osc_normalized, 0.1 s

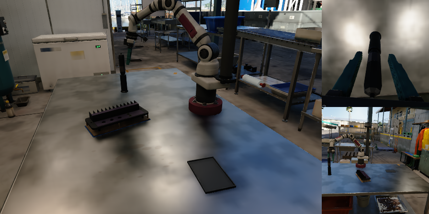R 321 -407 192, 20 -6 -98, 26 96 0, 52. Camera 518 965 480, -25 -88 -40, -96 29 -2

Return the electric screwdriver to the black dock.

[-0.030, 0.008, 0.018, 0.000, 0.000, 0.000, -0.29]
